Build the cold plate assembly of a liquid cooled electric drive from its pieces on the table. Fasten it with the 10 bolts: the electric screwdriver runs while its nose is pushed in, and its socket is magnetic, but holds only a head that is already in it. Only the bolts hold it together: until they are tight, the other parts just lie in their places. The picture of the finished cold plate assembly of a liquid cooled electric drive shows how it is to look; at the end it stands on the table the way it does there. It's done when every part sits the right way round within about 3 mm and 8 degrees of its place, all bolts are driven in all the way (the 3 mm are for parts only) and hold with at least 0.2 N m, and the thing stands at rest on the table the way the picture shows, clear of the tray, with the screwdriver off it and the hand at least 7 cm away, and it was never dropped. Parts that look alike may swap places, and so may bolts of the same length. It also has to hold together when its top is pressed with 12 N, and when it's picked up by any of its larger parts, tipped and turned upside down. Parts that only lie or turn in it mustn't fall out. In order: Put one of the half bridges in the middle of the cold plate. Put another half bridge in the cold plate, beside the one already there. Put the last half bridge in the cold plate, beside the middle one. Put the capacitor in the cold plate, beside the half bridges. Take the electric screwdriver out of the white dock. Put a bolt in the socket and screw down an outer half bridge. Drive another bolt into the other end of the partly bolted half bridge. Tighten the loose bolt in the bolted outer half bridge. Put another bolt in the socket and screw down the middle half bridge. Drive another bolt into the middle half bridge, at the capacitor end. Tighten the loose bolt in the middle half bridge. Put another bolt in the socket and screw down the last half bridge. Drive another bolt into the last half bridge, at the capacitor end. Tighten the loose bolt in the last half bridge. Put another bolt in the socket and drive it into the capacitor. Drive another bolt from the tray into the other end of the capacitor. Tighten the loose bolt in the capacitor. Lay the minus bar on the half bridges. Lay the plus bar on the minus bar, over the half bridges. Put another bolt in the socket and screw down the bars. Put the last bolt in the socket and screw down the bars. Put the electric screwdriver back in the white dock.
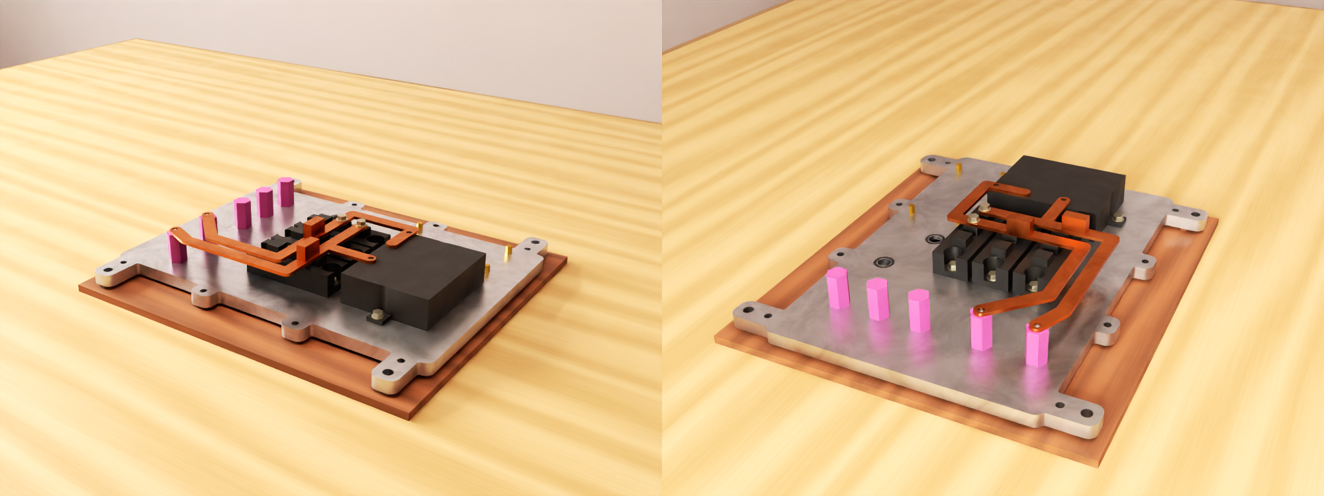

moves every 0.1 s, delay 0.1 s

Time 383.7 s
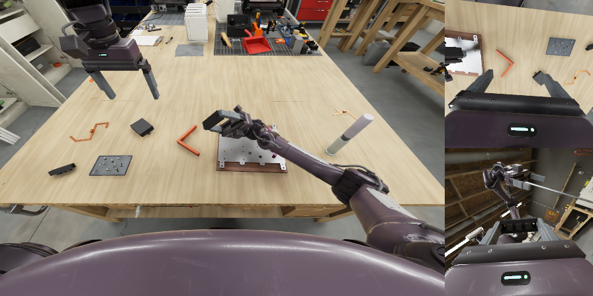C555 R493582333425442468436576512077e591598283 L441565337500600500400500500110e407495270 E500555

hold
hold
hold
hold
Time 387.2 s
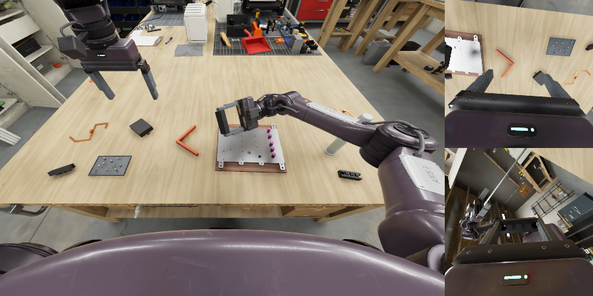C555 R501590338415496448537566435077e596562298 L440565337500600500400500500110e406495269 E500555

R513511505477499462500
R512512505478502462500
R512512505479504463500
R512513505480507463500
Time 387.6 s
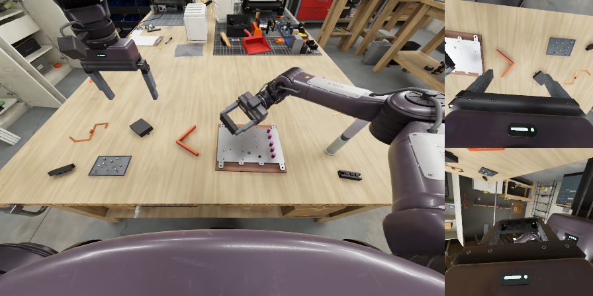C555 R507596341421525444559509420077e589547303 L440565337500600500400500500110e406495269 E500555

R512512505481509464500
R513513505483511464500
R513513506484514464500
R513514506485517465500
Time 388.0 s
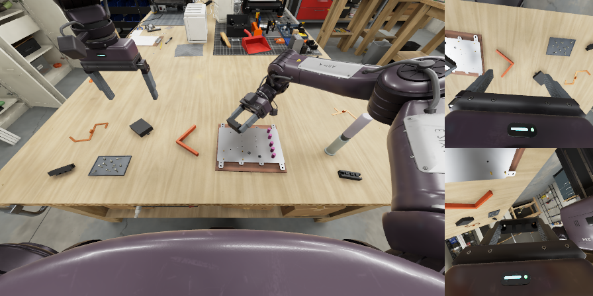C555 R513602344433550445535456417077e578537306 L440565337500600500400500500110e406495269 E500555

R513515506487518465500e475490504
R514517507488521465500e479491503
R515519507490525464500e483493502
R515519507492526464500e485496502
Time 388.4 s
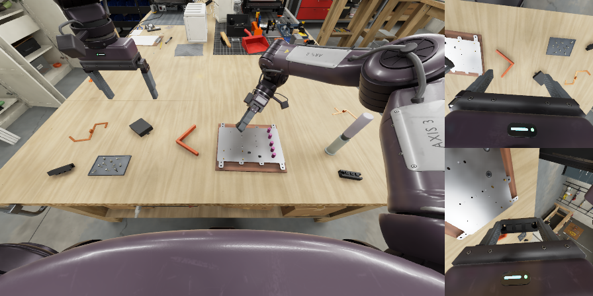C555 R519609348451572451478435427077e571533307 L440565337500600500400500500110e406495269 E500555

R515519506494527466500e485498501
R514518506496529469500e488499501
R514517507499530470500
R514517506501530471500e489502502
